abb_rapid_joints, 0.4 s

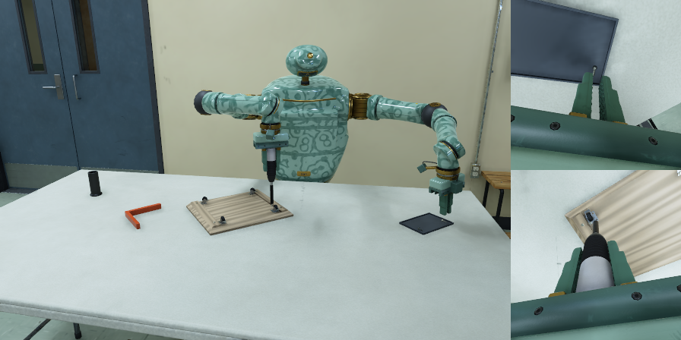R joints 118 30 -95 93 -114 110 12, 548 -125 179, 0 1 -100, 26 -96 -1, 31. L joints 105 54 -104 69 -119 98 -162, 587 450 46, -5 9 -99, -53 84 10, 10. Torso joints 202. Base. Camera 1825 -62 578, -95 -9 -30, -9 100 -2
T_ROB_R: MoveAbsJ [117.7,29.6,-95.4,92.8,-114.1,109.9,12.2], vmax, fine, tool0;
T_ROB_R: g_MoveTo 31.0;
T_ROB_L: MoveAbsJ [105.2,53.6,-103.8,69.3,-119.0,98.5,-162.0], vmax, fine, tool0;
T_ROB_L: g_MoveTo 10.3;
Set_torso [201.8];
Set_base [0.0,0.0,0.0];

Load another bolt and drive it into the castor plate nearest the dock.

T_ROB_R: MoveAbsJ [117.8,29.6,-95.4,92.7,-114.0,110.0,12.1], vmax, fine, tool0;
T_ROB_R: g_MoveTo 0.8;
T_ROB_L: MoveAbsJ [104.5,52.8,-104.2,68.3,-119.5,97.6,-162.3], vmax, fine, tool0;
